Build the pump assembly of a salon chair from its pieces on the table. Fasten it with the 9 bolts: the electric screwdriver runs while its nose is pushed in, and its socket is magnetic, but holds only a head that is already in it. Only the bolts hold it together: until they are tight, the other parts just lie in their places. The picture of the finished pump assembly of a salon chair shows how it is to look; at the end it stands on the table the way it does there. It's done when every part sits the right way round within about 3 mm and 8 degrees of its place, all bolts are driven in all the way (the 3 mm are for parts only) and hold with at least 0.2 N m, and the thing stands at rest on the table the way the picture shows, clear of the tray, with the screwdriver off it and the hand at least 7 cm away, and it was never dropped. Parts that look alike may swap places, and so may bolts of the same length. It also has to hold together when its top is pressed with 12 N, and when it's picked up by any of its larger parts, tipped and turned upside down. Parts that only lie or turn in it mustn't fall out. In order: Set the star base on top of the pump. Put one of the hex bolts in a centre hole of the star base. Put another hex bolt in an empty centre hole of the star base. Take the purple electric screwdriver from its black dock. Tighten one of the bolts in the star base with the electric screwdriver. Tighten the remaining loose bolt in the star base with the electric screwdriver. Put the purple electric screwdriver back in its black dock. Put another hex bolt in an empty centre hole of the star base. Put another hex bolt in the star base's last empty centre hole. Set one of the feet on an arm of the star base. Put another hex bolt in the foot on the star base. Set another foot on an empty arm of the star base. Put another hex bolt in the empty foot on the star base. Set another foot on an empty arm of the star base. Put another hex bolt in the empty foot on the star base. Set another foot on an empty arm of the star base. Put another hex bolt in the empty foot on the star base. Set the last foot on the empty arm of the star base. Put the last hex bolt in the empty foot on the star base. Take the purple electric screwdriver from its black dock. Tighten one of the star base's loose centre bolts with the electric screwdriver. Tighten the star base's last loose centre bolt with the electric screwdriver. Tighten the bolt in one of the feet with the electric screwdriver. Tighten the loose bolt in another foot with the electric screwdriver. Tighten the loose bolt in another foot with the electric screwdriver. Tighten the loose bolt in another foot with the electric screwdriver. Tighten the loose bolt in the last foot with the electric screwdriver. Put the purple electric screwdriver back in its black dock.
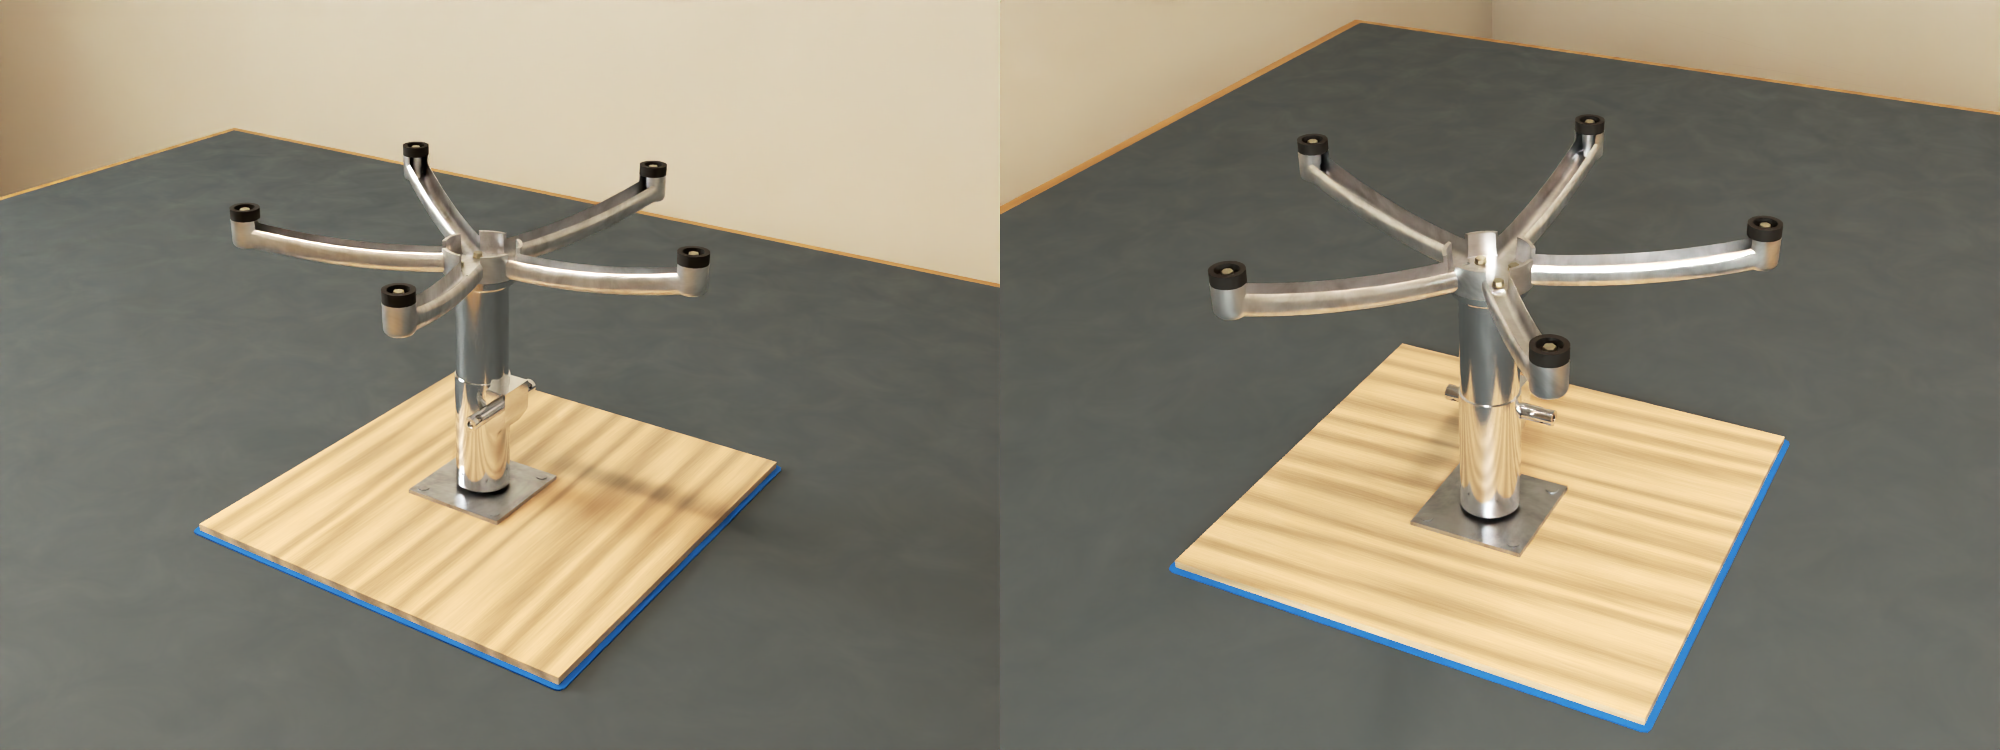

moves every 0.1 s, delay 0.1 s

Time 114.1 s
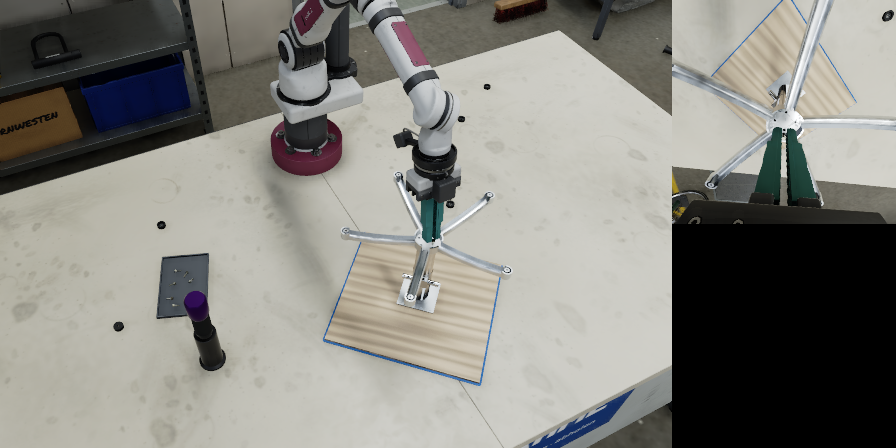C549 R541706420507599486589500546005

hold
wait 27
R500501501
R501503501
R501503500
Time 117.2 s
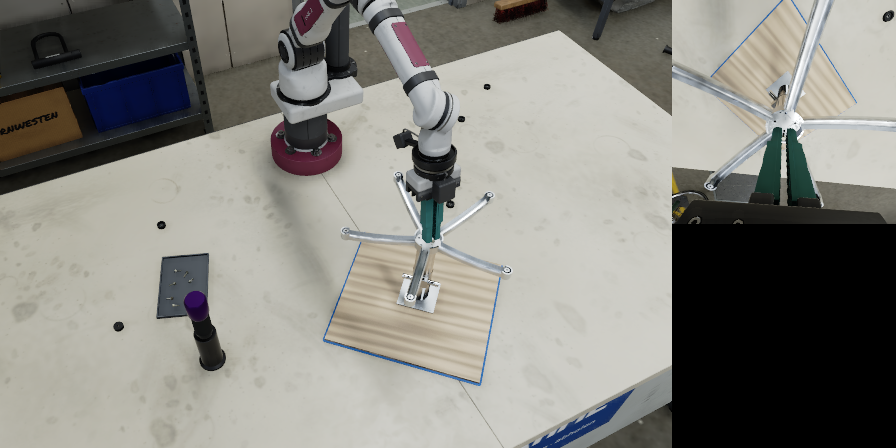C549 R541707420507599486589500547005

R500504499
R500504499
R500503500
R501502500
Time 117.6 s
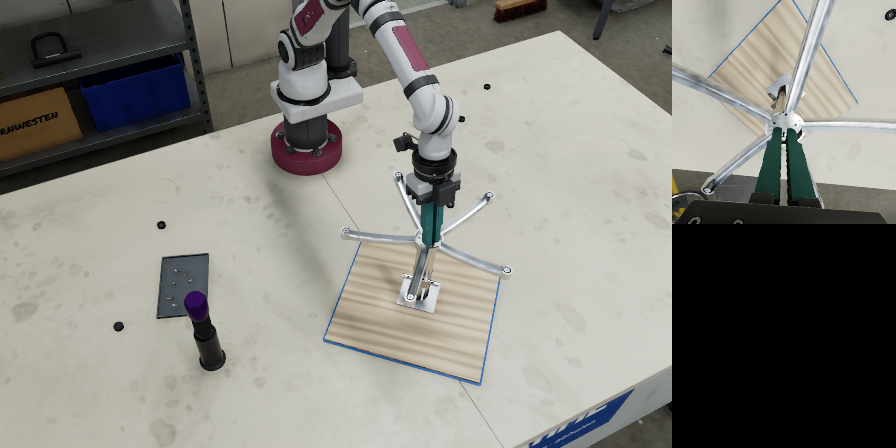C549 R541709420507599486589500546005

R500501500
hold
hold
R500501499
hold
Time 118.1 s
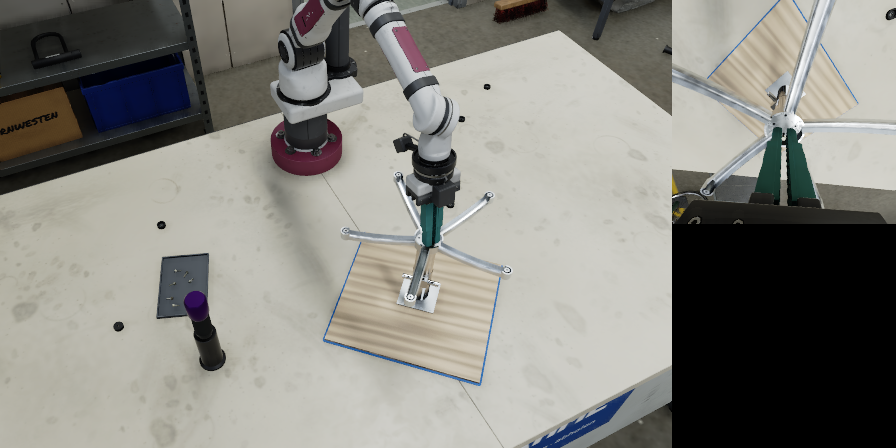C549 R541709420507599486589500546005

R500500500
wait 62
R500501500
R500502500
R500502500
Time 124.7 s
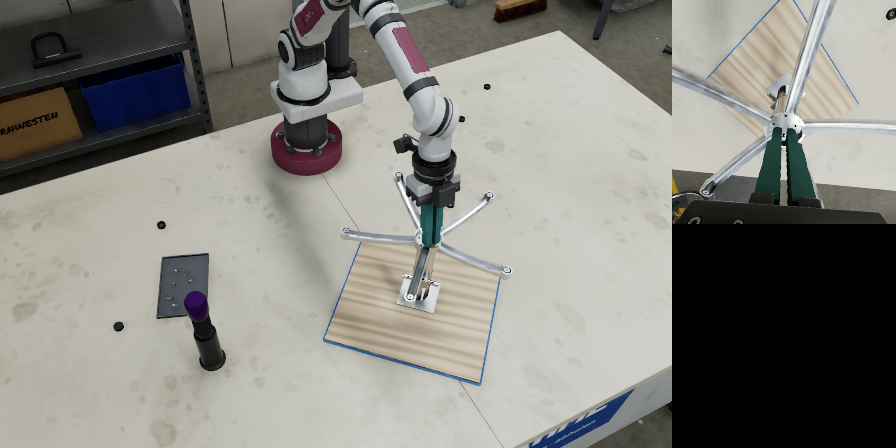C549 R541710420507599486589500546005

R500502500
hold
R499501500500500500514
R499501500500500500503
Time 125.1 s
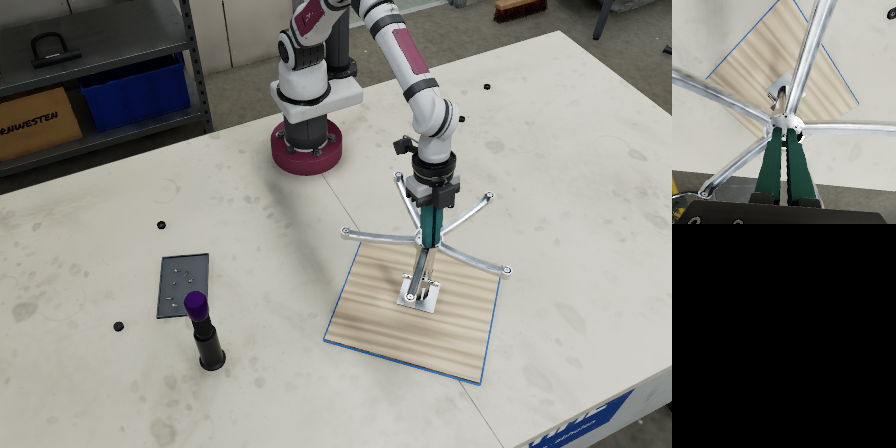C549 R541710420507599486589500546005

hold
hold
hold
hold
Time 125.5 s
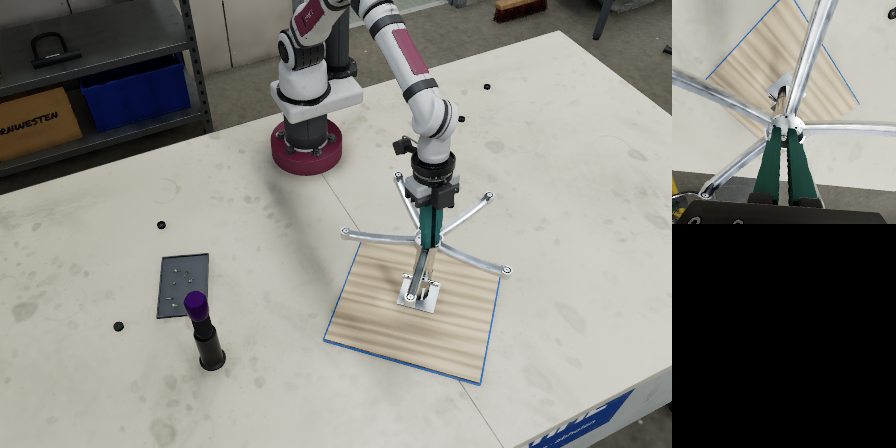C549 R541710420507599486589500546007

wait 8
R500500502
R499499503
R499498503
R499496501
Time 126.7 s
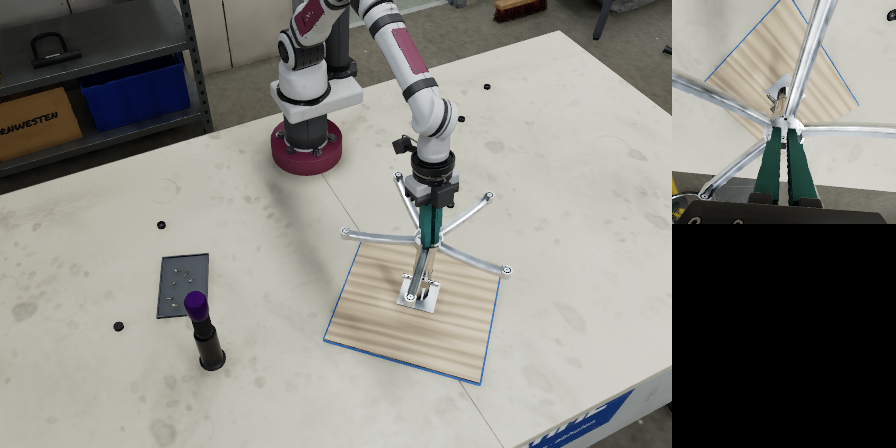C549 R541710421507599486589500546007

R500493501
R499490501
R497485501500499501500
R495481500501499502500
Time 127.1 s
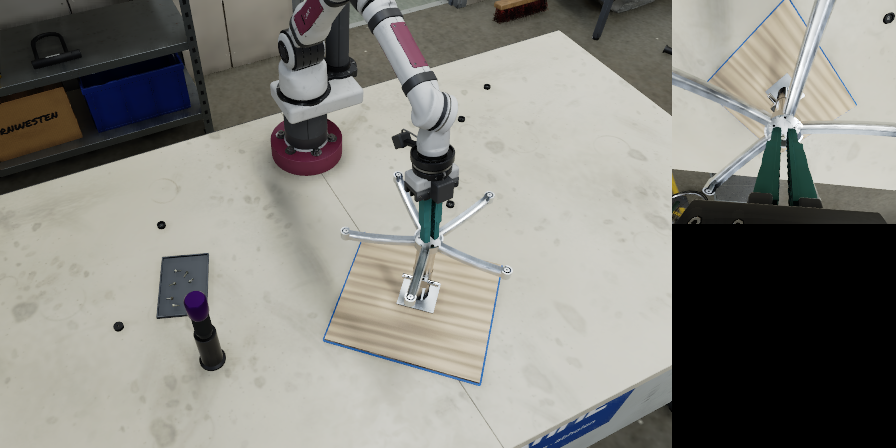C549 R541708422507599486589500547007

R487480501502496504500
R476481503503493508500
R464486504505490512500
R454490504507488515511
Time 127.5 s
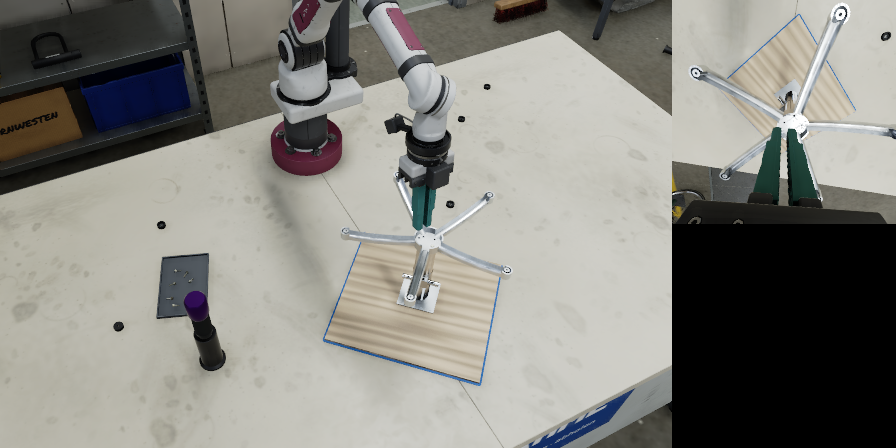C549 R535699422502599488585504552007

R448495504507486517500
R446498504507485519500
R446502504508485519500
R447507504508485519500
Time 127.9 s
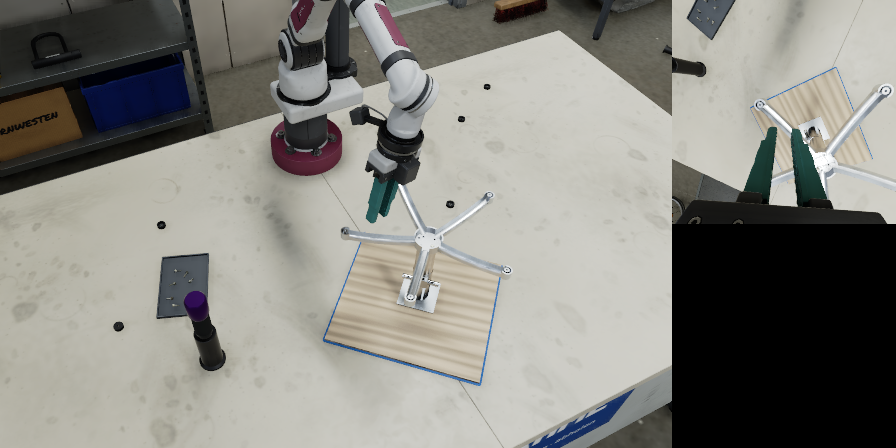C549 R514696424481598496571517569018

R447514504507485518500
R449519504507486518500
R450521504506486517500
R450523504506486517500
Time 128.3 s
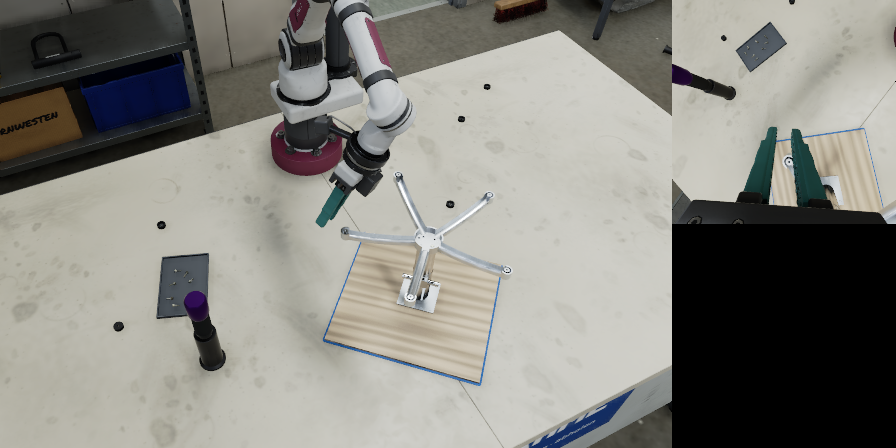C549 R492702425458591499549524584018

R451523504506486517500
R452524503506486516500
R453524502506487516500
R455524502506487516500
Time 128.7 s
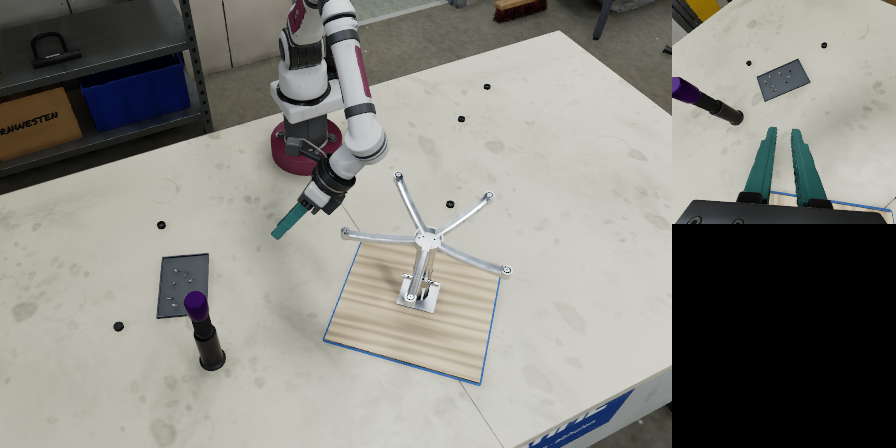C549 R472712427439579496526525593018

R455525502506486516500
R454525501506486516500
R455525501506487515500
R457526502506487515500
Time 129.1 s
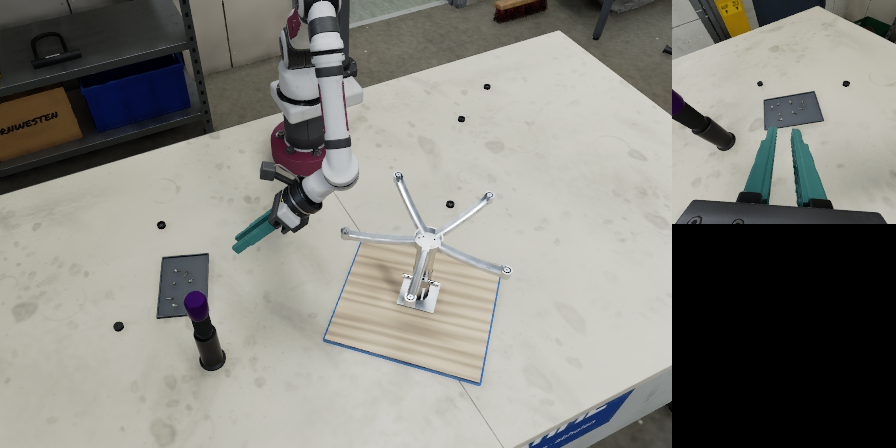C549 R452722428424564489502519598018

R459527502506487515500
R459528502506487514500
R462530501505488513500
R467531501504489511500
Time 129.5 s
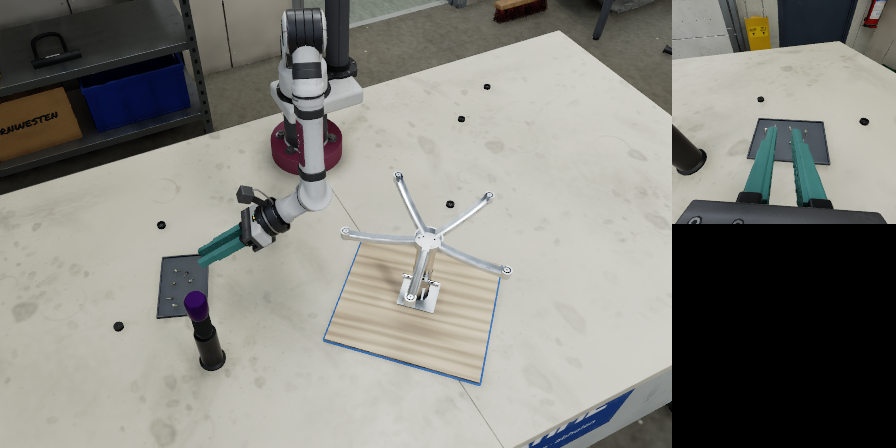C549 R434733428414548480482508598018

R474528500503491509500
R481523500502494506500
R489516500501497503500
R495510500501498501500
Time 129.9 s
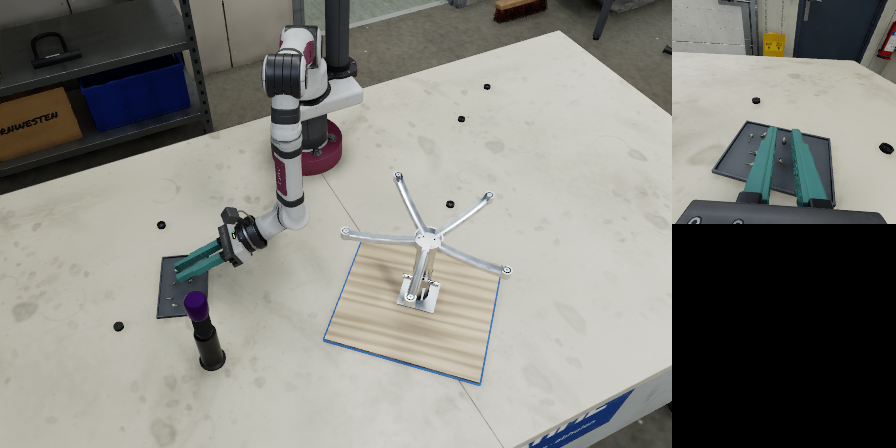C549 R422744428412537472469500595018

R498505499
hold
hold
hold
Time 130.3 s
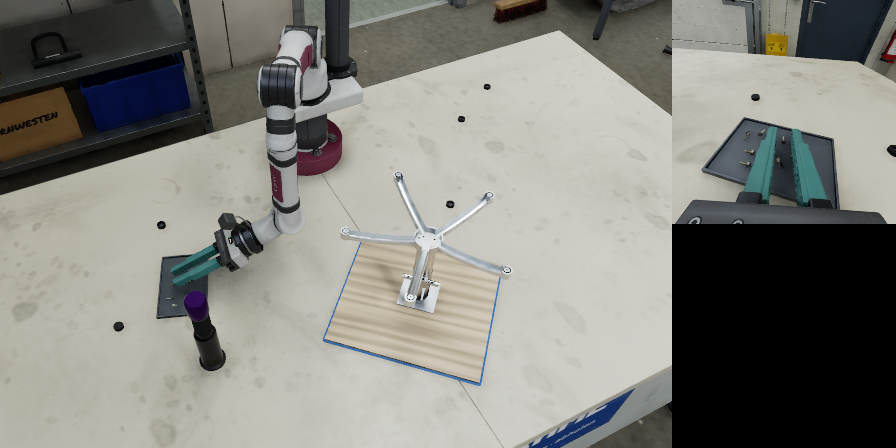C549 R420747428412537470468499595018

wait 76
R500501500500500500493
R499501500
R499502500
R498504500
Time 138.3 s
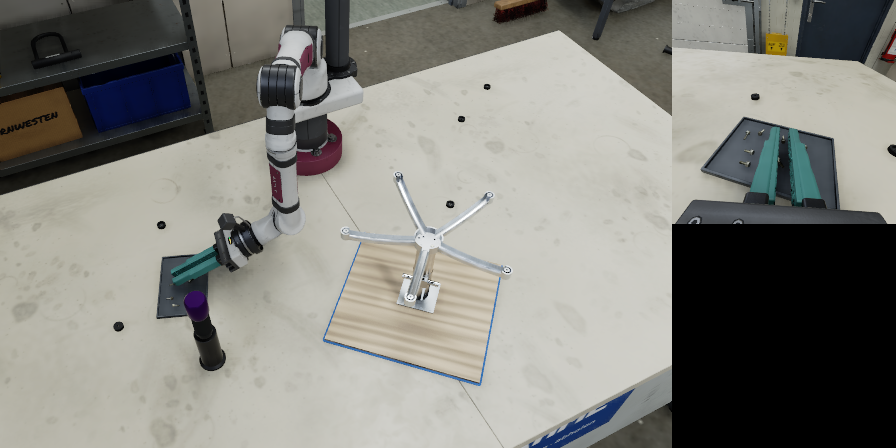C549 R420747428412537470468499595011

R498505500
R498505500
R499504499
hold
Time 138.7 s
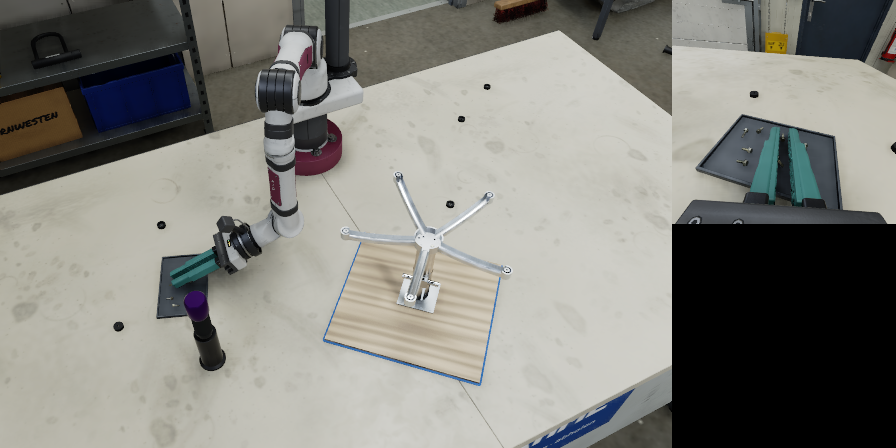C549 R419749428412537471468499595011

R500501500
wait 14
R500501500
hold
hold
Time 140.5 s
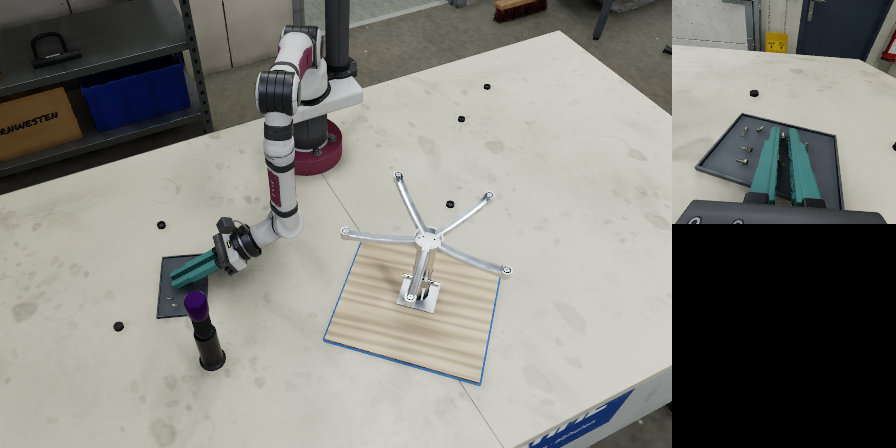C549 R419750428412537471468499595011

R500500499
hold
R500500500
hold
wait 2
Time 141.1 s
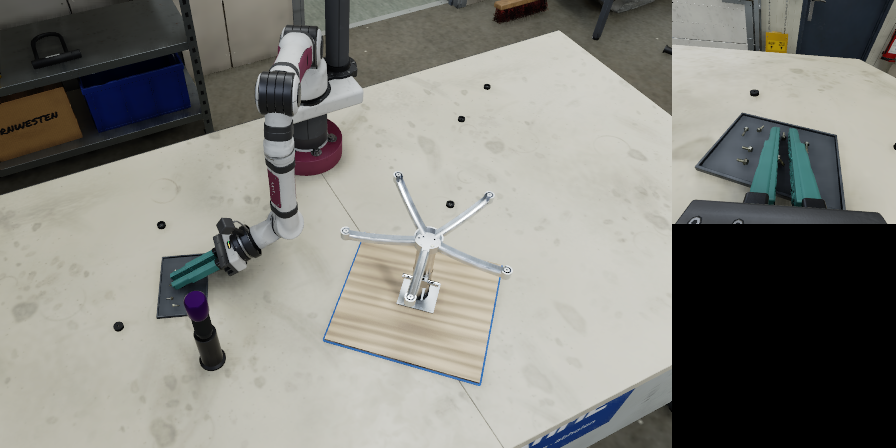C549 R419750428412537471468499595011

hold
hold
hold
hold
hold
R500500500500500500489
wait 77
R500499500
R501497500
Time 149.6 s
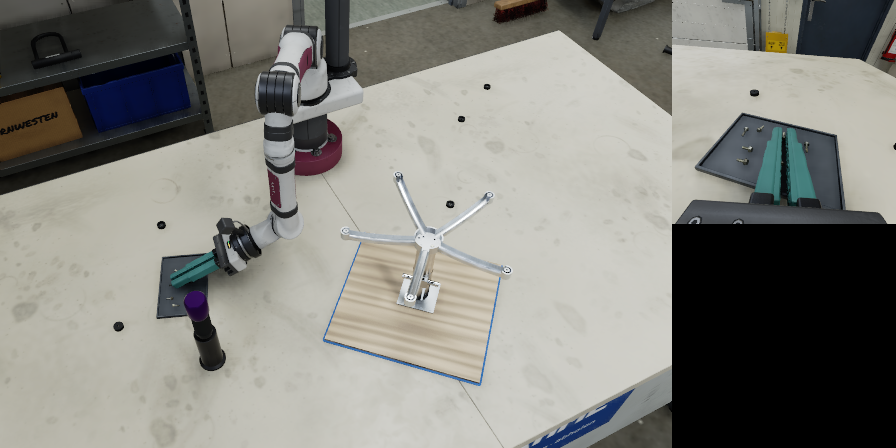C549 R419750428412537471468499595005

R502494501
R504490501498502499500
R507487502496504498500
R510485503492508496500
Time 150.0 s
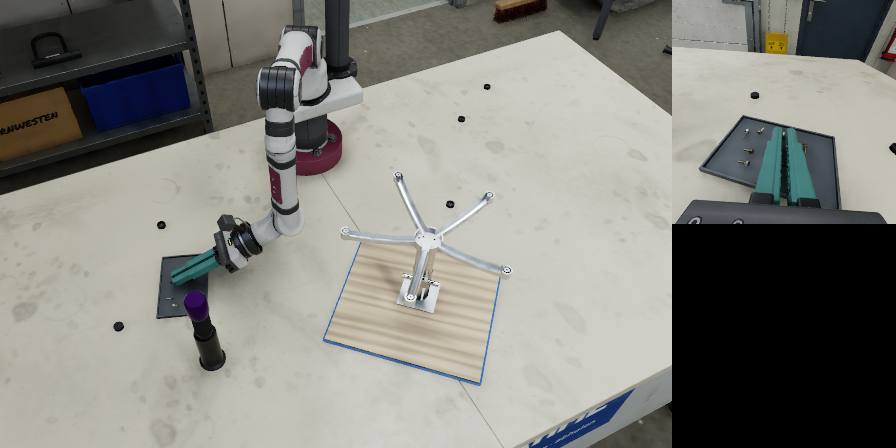C549 R420748428412537471469500595005

R514484505487513493500
R517485507483517490500
R520486507480520488500
R521486508479522487500
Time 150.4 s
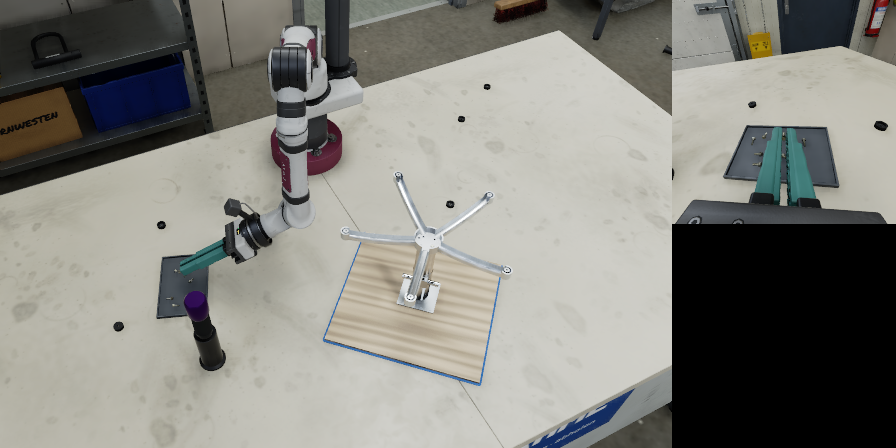C549 R426741430411541479486519597005

R522486508479522487500
R523486508479523487500
R524487508479524488500
R524487506479524489500
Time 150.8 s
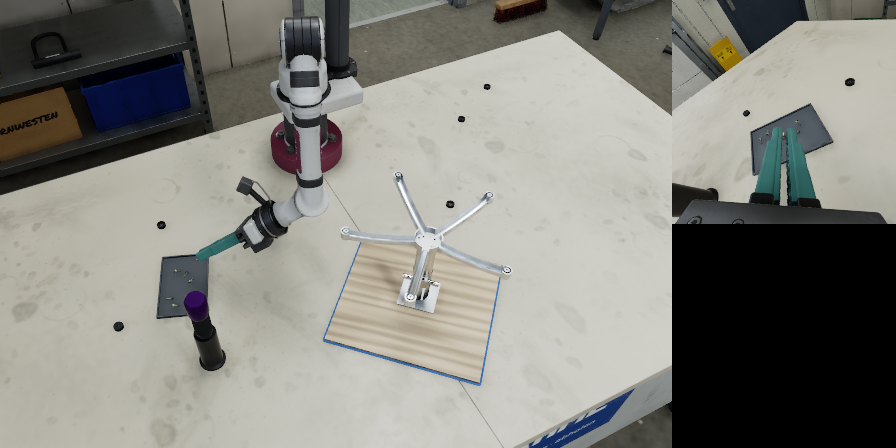C549 R436735433416553492522548585005

R524488505479524490500
R525488505480525490500
R527489505480526491500
R528488504481527492500
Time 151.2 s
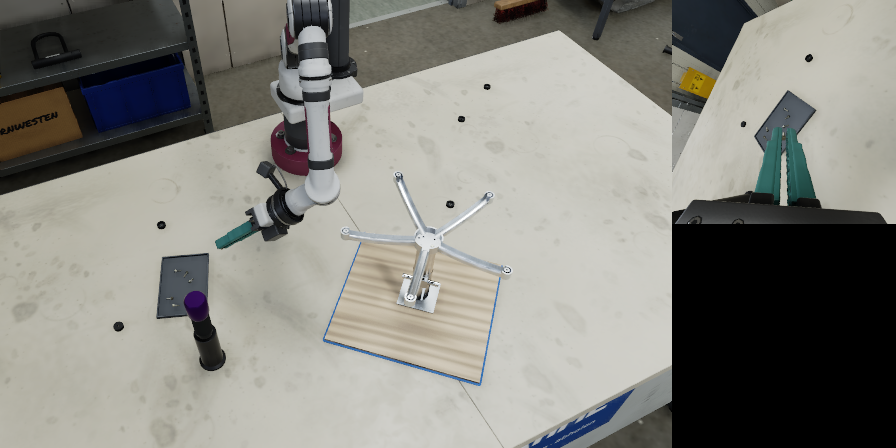C549 R446729436423564502555564554005

R528488504482527492500
R528488503482527492500
R528488503482528493500
R530488502483529493500
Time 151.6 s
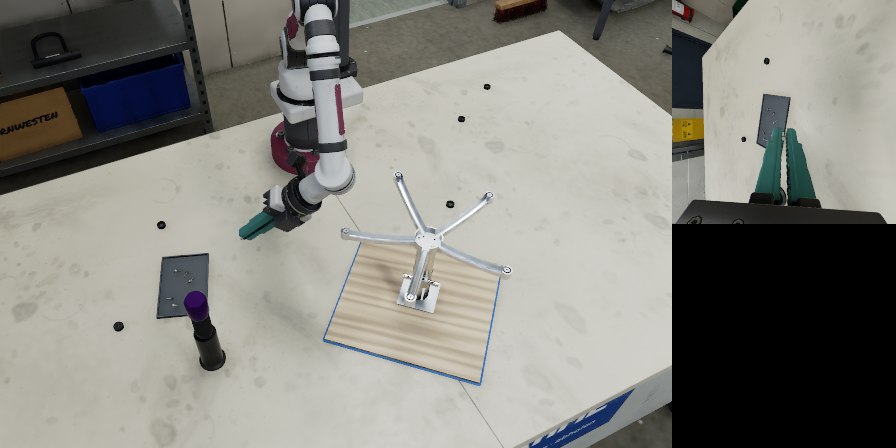C549 R458724437434574510575566510005

R531487501484529493500
R532488501485529494500
R533488501485530495500
R534488500486530495500
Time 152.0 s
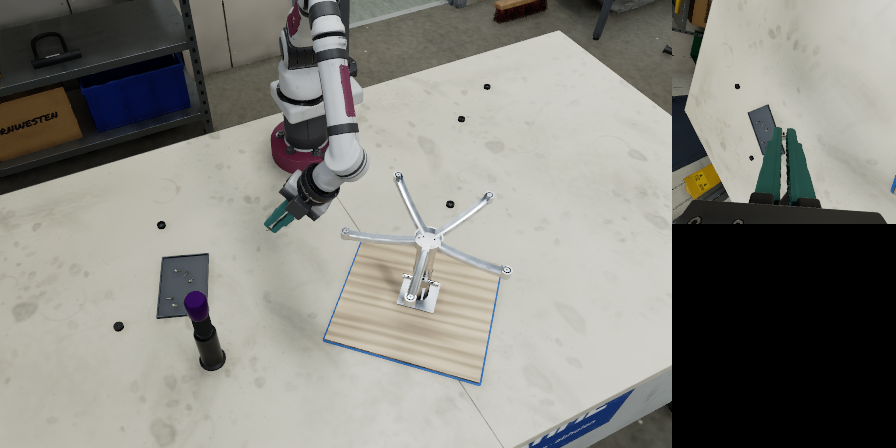C549 R471719438447583517574555463005

R534488499487530495500
R535487498487531496500
R536487497488532497500
R536488496489532498500
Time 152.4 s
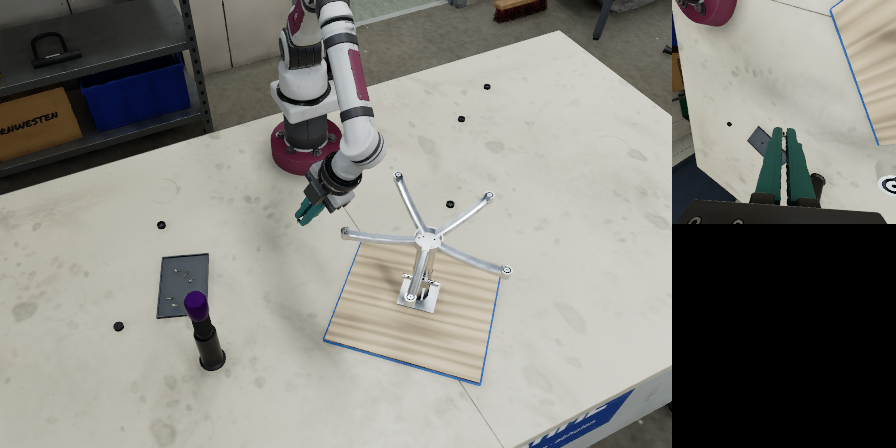C549 R486713437460589520552540424004

R536489495490532499500
R536489494491532499500
R536489493491532499500
R536490491491533500500
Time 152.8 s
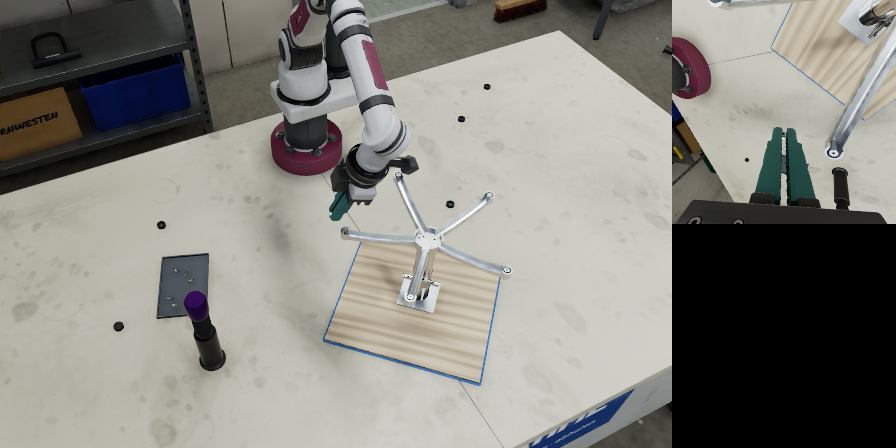C549 R501708435471593522511527404004

R535490489492533500500
R535490488492533500500
R536490489492532501500
R537492489491532501500
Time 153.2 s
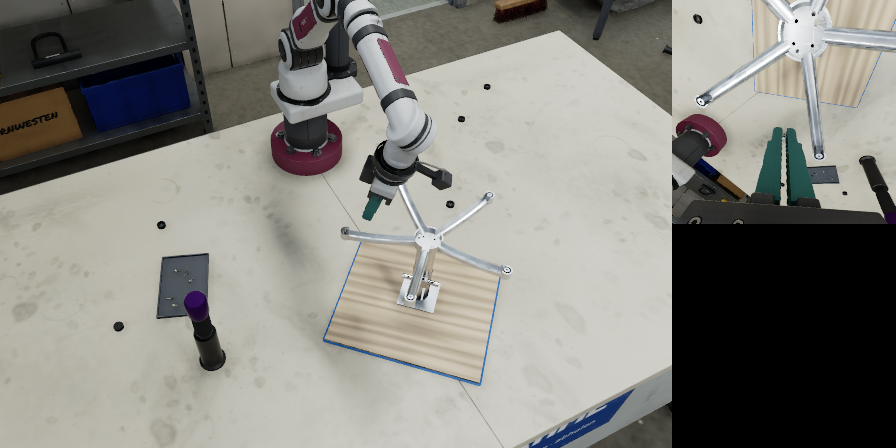C549 R516703431481596523465515407004

R537493488491533501500
R534495488492532500500
R531499488492528500500
R525504489493523500500
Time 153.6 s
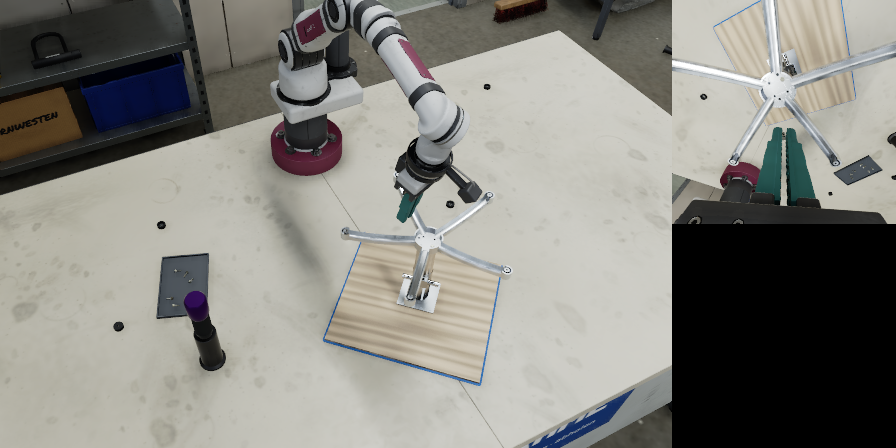C549 R531700427489598518427504432004

R518509492495517500500
R510513495497509500500
R505514498499504500500
R502511499
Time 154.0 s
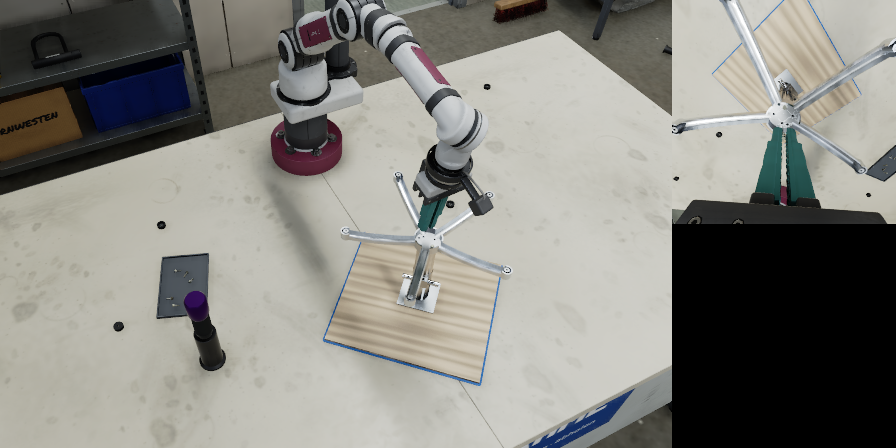C549 R539703423492599514412500452004

R500506500
R500503501
hold
hold
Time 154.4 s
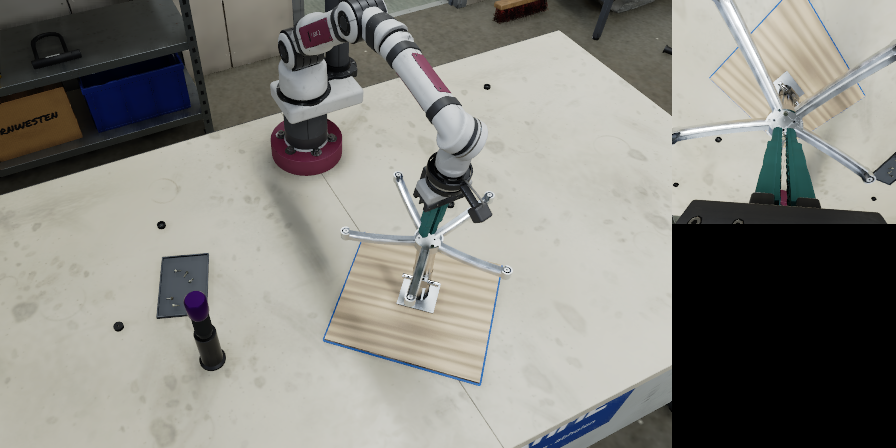C549 R540707423493599514411500454004

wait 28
R500501500
R500502500
R500503500
R500504500
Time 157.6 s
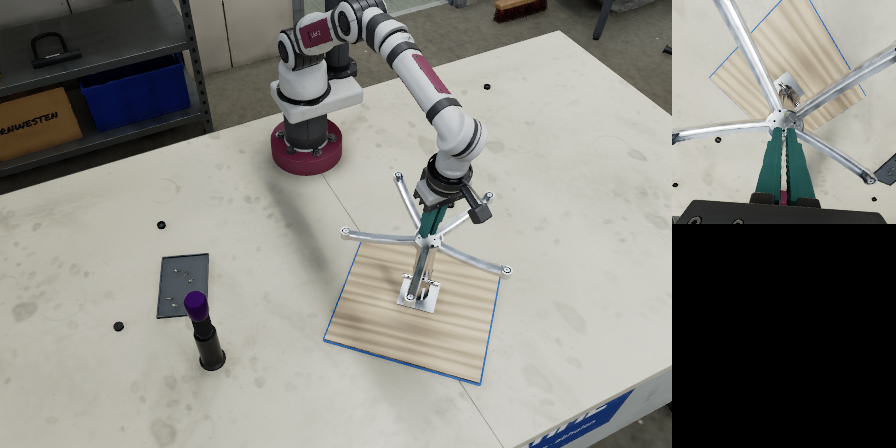C549 R540707424492599514411500453004

R500504500
R500504500499500500500
R500503500
R500502500
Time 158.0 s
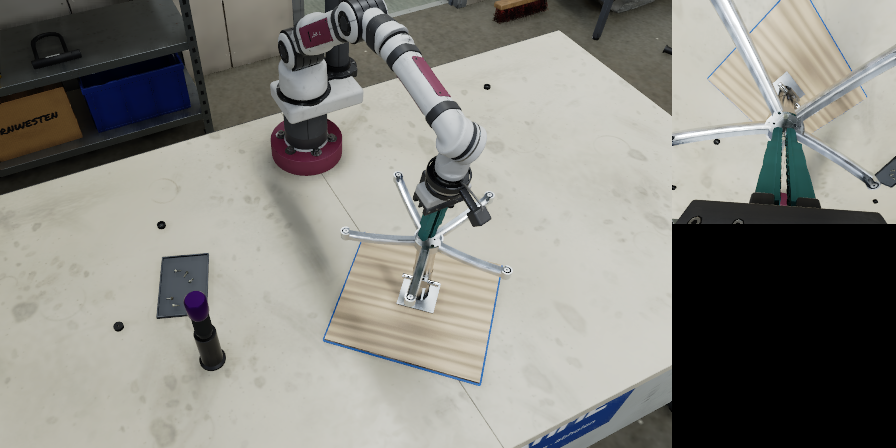C549 R540709424492599513411499454004

hold
R500501500
R499501500
hold
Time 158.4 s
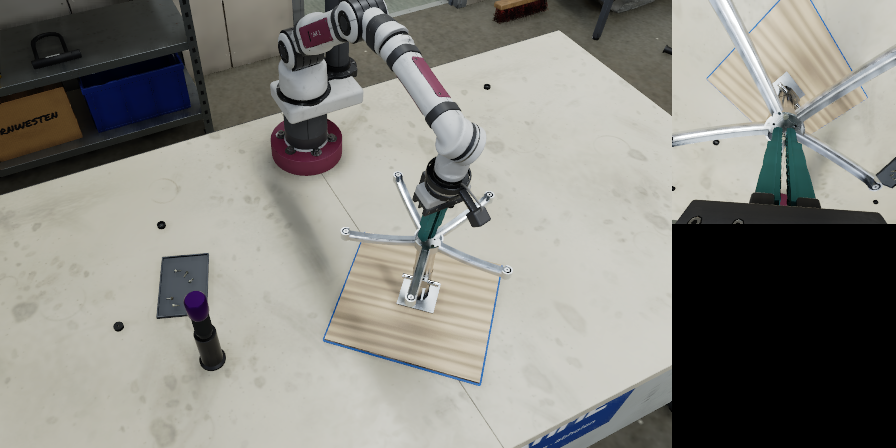C549 R540709424492599513411499453004

hold
hold
hold
hold
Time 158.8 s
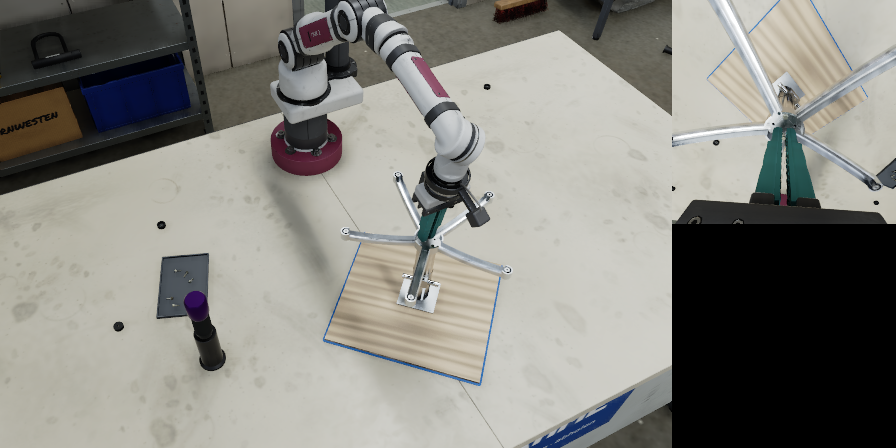C549 R540710424493599513411500454004

hold
hold
hold
hold
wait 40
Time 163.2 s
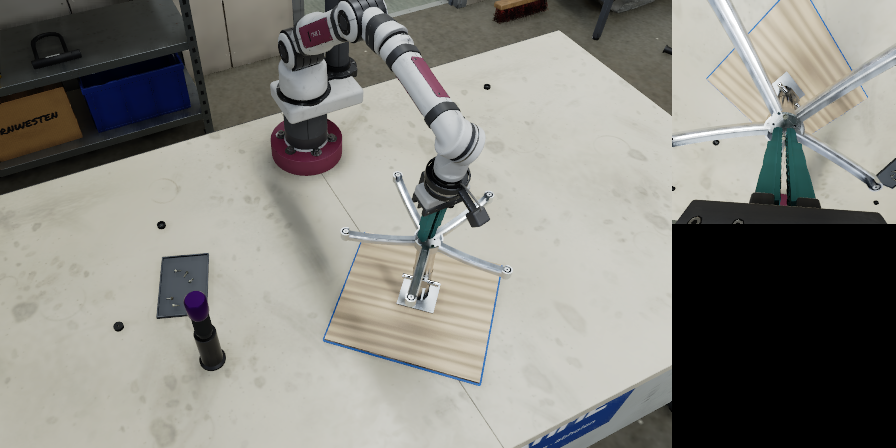C549 R539710424493599513411500454004

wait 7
R500501500
R500502500
R500502500
R500502500
hold
